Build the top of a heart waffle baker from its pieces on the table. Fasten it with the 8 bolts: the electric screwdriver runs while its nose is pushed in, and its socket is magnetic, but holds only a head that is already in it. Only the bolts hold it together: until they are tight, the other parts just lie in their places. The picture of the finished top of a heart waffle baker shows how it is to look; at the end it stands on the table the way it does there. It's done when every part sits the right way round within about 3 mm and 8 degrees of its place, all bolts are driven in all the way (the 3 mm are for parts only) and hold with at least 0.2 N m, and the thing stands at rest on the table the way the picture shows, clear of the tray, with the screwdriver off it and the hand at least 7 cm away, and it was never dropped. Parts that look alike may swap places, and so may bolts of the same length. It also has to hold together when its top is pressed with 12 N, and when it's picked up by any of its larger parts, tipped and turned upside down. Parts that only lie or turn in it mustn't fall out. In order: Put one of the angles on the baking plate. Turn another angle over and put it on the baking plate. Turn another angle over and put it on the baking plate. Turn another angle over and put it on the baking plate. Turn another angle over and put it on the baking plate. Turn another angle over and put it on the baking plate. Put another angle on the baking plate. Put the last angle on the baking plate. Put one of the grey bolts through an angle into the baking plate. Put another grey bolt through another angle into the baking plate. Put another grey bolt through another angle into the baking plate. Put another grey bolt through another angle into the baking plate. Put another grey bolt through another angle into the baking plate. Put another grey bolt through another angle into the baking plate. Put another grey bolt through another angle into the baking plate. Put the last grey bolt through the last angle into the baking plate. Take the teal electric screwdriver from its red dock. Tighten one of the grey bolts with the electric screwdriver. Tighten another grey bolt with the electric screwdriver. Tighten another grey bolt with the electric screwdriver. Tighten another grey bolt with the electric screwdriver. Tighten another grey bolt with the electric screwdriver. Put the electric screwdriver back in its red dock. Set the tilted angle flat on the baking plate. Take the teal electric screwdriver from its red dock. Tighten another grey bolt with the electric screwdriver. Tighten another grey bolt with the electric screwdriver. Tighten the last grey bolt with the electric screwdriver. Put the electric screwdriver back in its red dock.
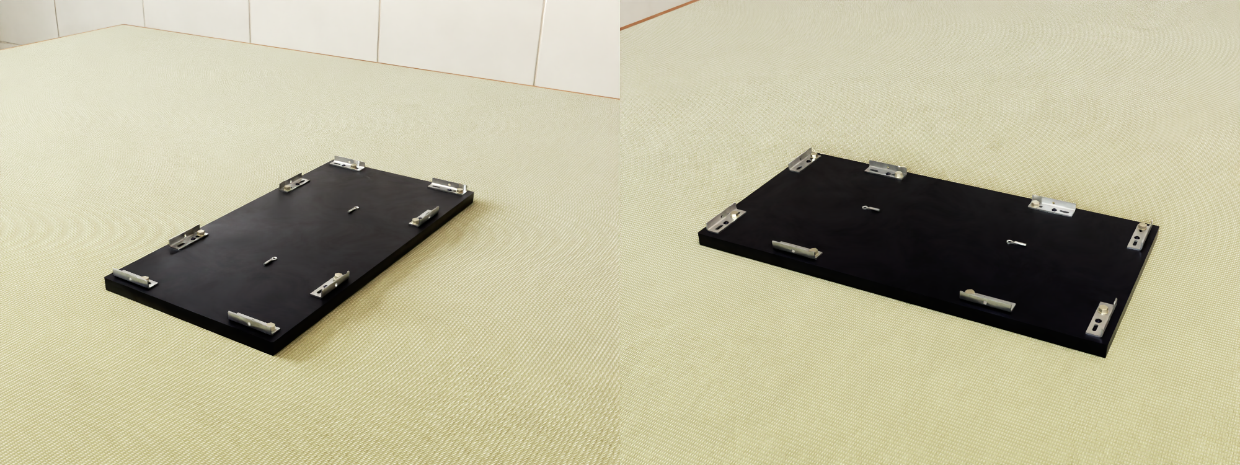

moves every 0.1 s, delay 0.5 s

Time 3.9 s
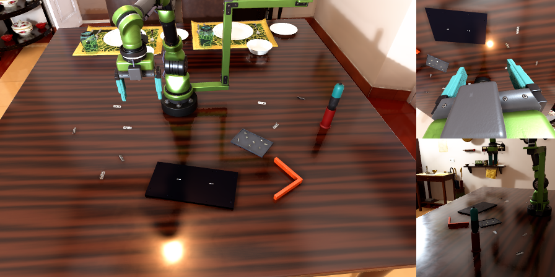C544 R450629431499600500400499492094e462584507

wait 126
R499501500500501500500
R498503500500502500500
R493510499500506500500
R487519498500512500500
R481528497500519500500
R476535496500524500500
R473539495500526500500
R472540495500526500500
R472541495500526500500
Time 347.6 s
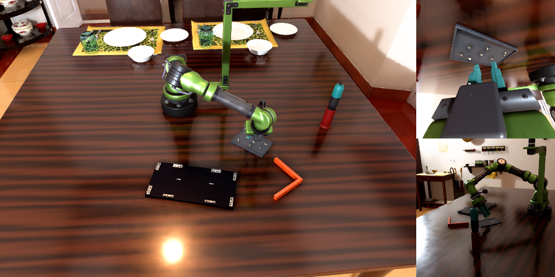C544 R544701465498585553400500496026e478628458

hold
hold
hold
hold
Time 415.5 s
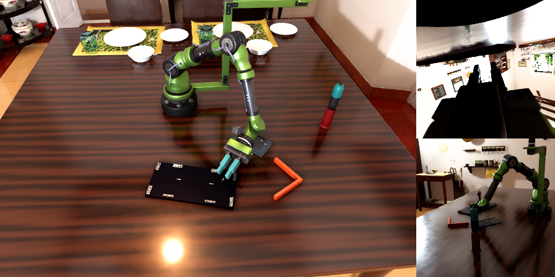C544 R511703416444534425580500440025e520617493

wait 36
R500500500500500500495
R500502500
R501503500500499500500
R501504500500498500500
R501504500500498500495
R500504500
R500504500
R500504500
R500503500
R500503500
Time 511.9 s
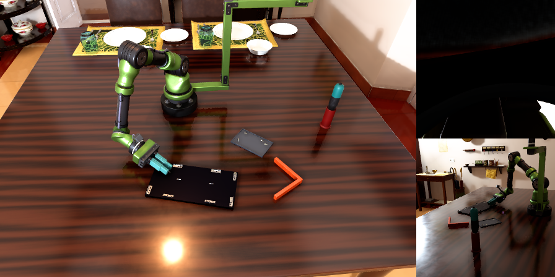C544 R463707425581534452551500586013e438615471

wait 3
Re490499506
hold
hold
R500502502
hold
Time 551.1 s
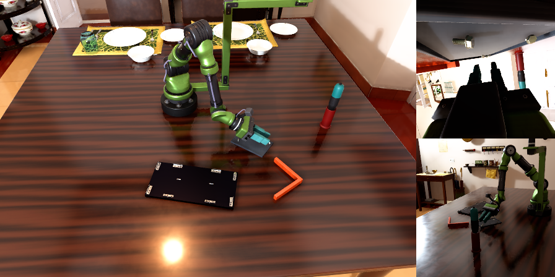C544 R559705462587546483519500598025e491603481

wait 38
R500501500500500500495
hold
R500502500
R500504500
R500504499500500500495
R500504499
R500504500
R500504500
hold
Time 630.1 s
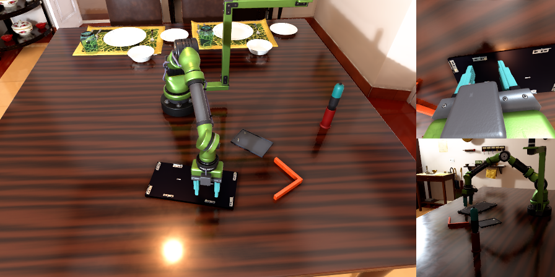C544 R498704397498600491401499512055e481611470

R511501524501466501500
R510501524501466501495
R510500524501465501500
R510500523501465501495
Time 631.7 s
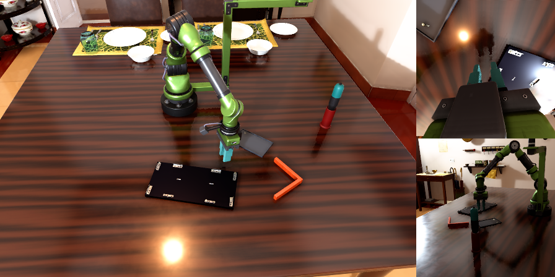C544 R515703438493600496540499408025e477596484

R511500521494466503500
R512499521493466502500
R513499521493466500500
R513500521493467499500
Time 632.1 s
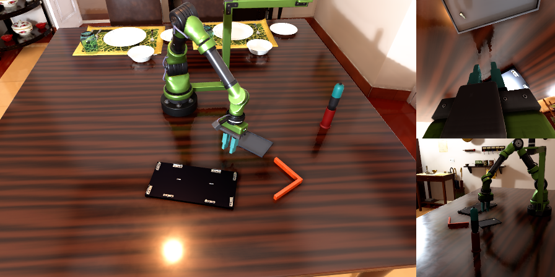C544 R519703448489598484581500441025e480593490

R512500520493468499500
R510503517495474499500
R508508511496482498500
R505510506498490498500
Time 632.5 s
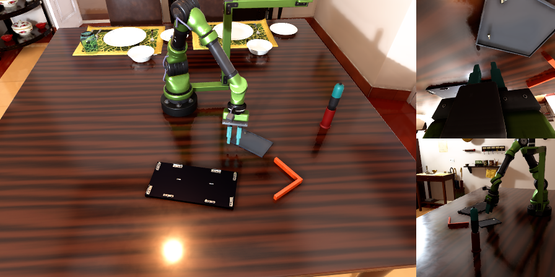C544 R524703457497595469600500491025e480589498

R502509503500496499500
R500505501500499500500
R499502500
hold
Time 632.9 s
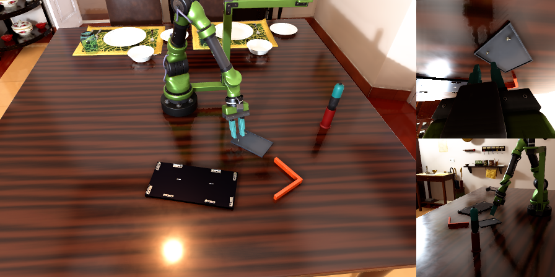C544 R529703465513592463594501534025e480586505

hold
hold
hold
hold
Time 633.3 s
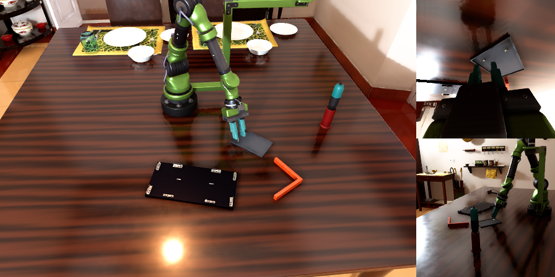C544 R531706468520591463589500546025e483587504

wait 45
R500498500
R501495500499501500500
R501495500495505498500
R501497499491510496500
R501497498486515495500
R500497498480521494500
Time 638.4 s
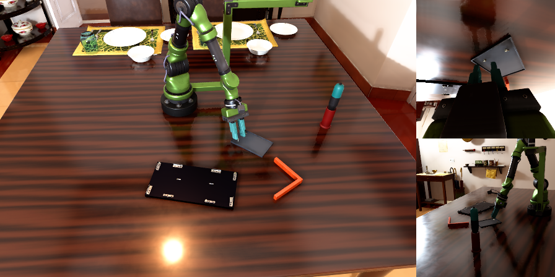C544 R531707468519591463589500546025e483587504

R500495499476524494500
R499494499474525496500
R498494499475526499500
R497495500476524502500e550534498
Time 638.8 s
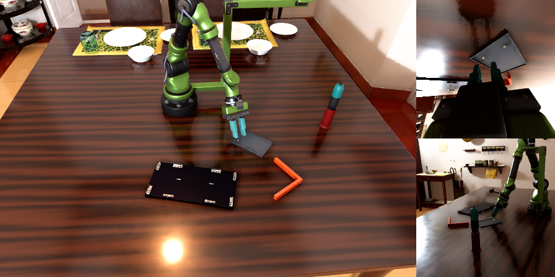C544 R531705467518586452593501536025e484587506

R496499502480519503500e540534494
R497504502486514502500e529530493
R498506501492508502500e517521493
R499506500497503501500
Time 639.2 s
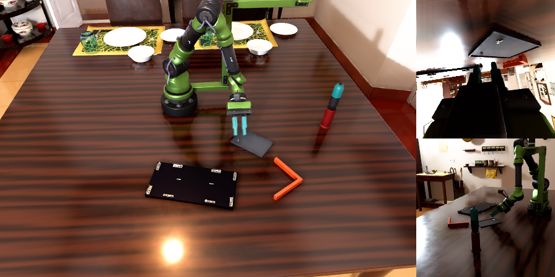C544 R531703467500561421600500500025e500594504

R499505500
hold
hold
Re499501496
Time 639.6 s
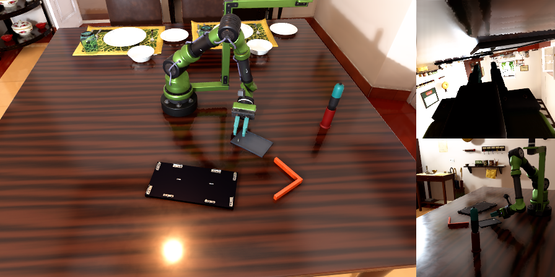C544 R530703467476539411597500474025e517608502

hold
hold
hold
hold
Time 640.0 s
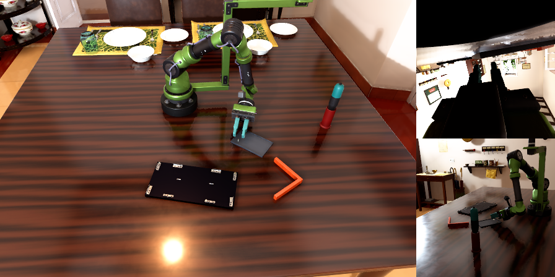C544 R530705467475537411596500473025e520611501

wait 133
R500501500500500500495
R500502500
R500503500500501500500
R500503501
R500503501
R500503500500500500495
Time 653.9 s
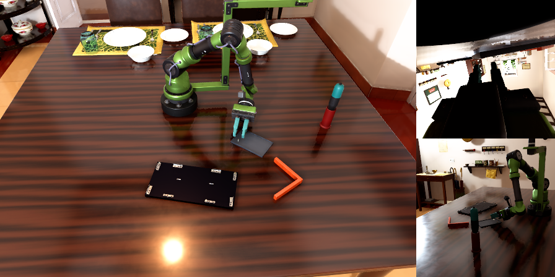C544 R530705467475537411596500473025e520612500

hold
R500501500500500500496
R500501500
R500501500
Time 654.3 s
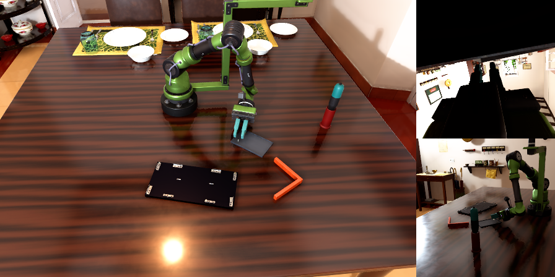C544 R530706468474537411596500472020e521613500

R500501500
R500502500
hold
hold
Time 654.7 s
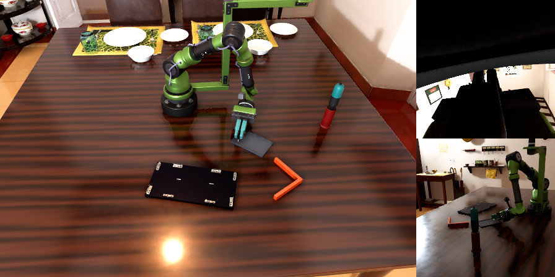C544 R530707468474537411596500472011e521613500

R500501500
hold
R500501500
R500501500
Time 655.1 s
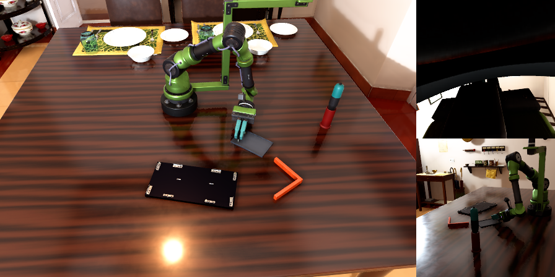C544 R530707468474537411596500472011e521614500

R500502500
hold
hold
R500501500
hold
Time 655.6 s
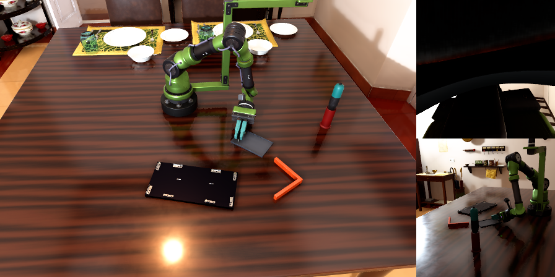C544 R530708468474537411596500472011e522614499

hold
hold
hold
hold
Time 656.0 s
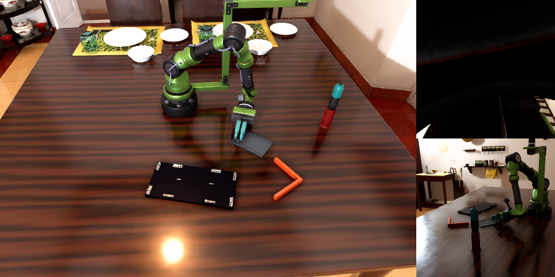C544 R530708468474537411596500472011e522615499

hold
R500501500
R500502500
hold
R500501500
hold
R500502500
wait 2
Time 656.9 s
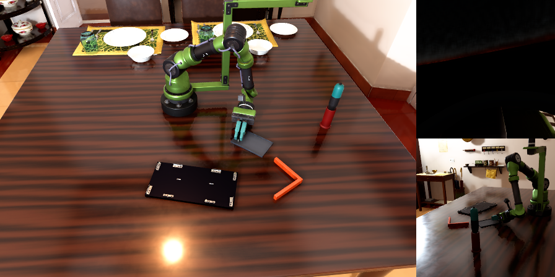C544 R530709468474537411596500472011e522615499

hold
R501503501
hold
R500503500
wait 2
Re506493524
hold
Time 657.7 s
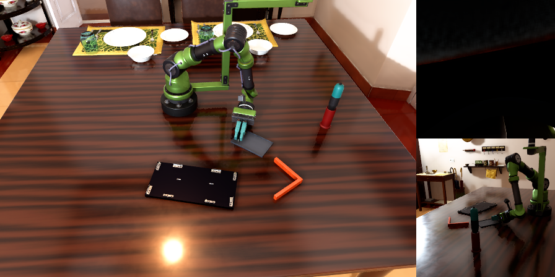C544 R530709468474537411596500472011e523616500

R500502501
hold
R500501500
R500501500501500500497
hold
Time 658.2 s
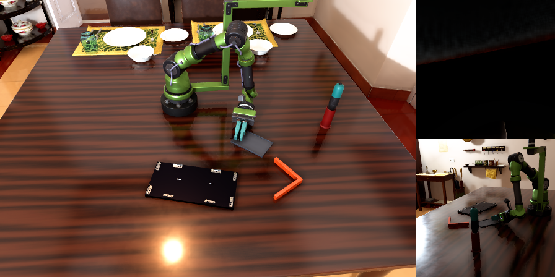C544 R530709468474537411596500472011e524614504

hold
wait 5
R500500500500500500497
hold
hold
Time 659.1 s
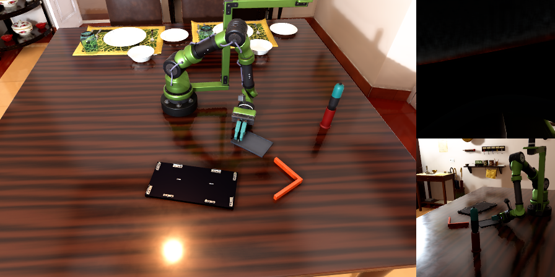C544 R530709468474537411596500472011e524614506

R500501500500500500505
hold
hold
hold
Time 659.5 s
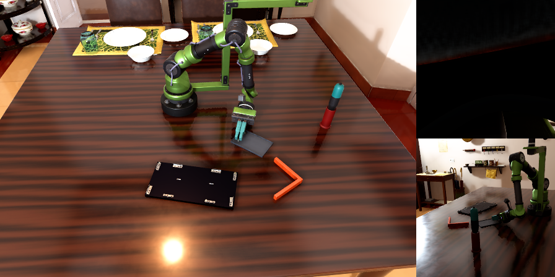C544 R530709468474537411596500472006e524614506

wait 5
Re500498505
hold
hold
hold
hold
R500499500
R500496500
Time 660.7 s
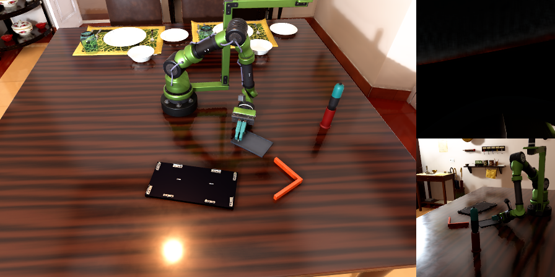C544 R530709468474537411596500472006e524614507

R498488498501502500500e489491492
R497481497502504499500e482485486
R494480493504509498500e477484482
R488482486506517498500
R482489480509524496500
R479497476510529493500
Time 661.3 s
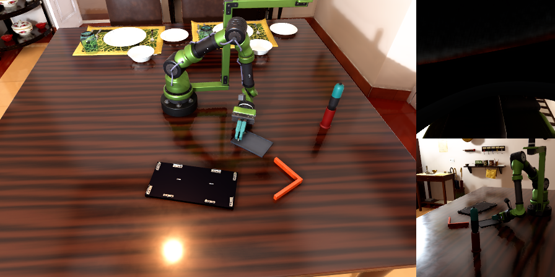C544 R530708468474537411596500472006e524613508

R478501475510531491500
R478502476509532490500
R479502476508532489500
R479503476507532488500
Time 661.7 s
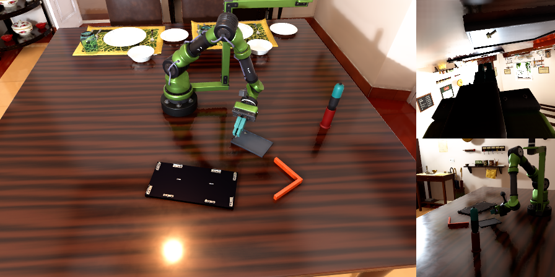C544 R526700464462543418591500458006e514606500

R480503476505532487500
R480503476503532487500
R480503476502532486500
R480503477500532486500
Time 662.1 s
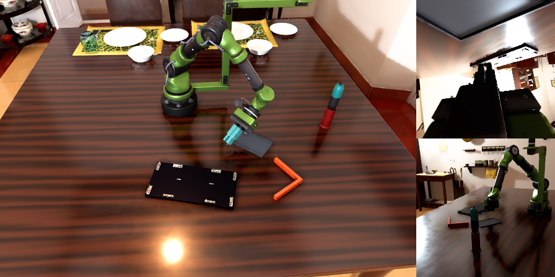C544 R517699453437560451561499421006e504604490

R480502477498532486500
R479502475497532487500
R479501475495532487500
R479501476493532488500
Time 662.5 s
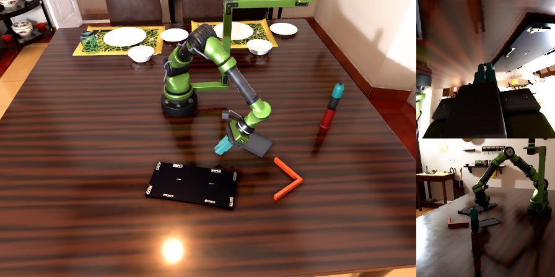C544 R508701443436576489515499401006e494606479

R479500475492532489500
R478500474491532490500e470501496
R478500474489533491500
R478500474488533492500
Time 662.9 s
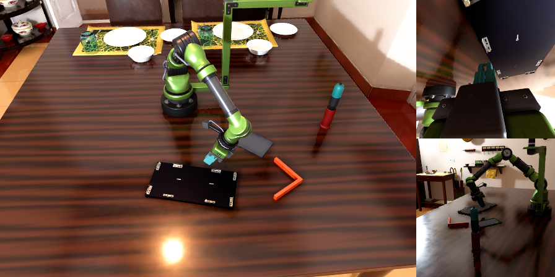C544 R497702431459589518460500408006e482608472

R476500474487532494500
R473501474487532496500
R473501476487531498500
R474501479487528499500
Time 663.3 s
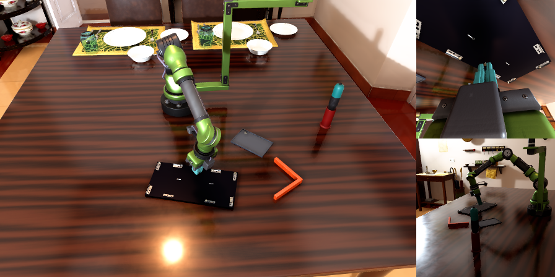C544 R487702419484597520420500439006e469609469

R480505484490522500500
R486511490494515501500
R492511495496508501500
R497508498498503500500
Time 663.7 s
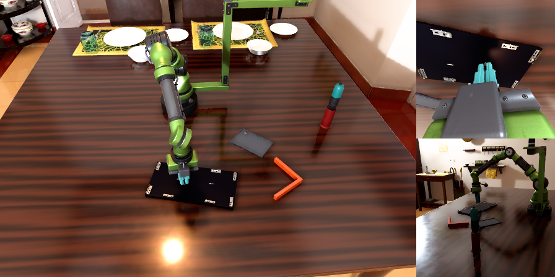C544 R476702408499600504401500486006e460607471

R499505500
hold
hold
hold
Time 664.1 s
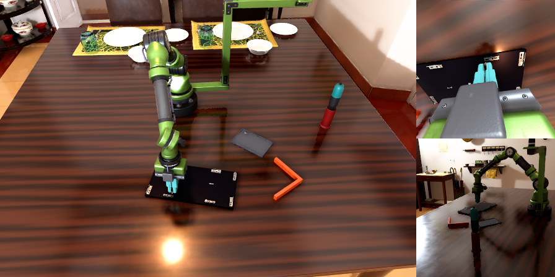C544 R469705402498600492401500514006e458607472

hold
hold
hold
hold
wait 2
